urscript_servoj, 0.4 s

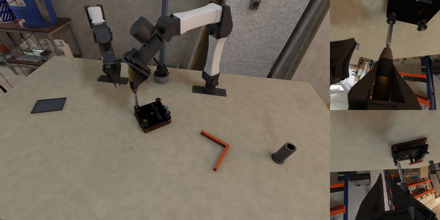R joints 32 -46 142 32 87 -3, 263 -166 133, 63 45 -63, -59 81 -1, 16. L joints 53 5 91 37 90 0, 321 -53 203, 43 -59 -68, 81 59 0, 34. Camera 841 160 618, -68 -11 -73, -17 99 1
servoj([0.5554, -0.7976, 2.4845, 0.5655, 1.5193, -0.0579]) # right
rq_move(199) # right
servoj([0.9325, 0.0805, 1.5943, 0.6498, 1.5671, -0.0046]) # left
rq_move(139) # left

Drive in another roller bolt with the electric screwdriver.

servoj([0.9313, 0.0848, 1.5958, 0.6491, 1.5672, -0.0019]) # left
rq_move(173) # left
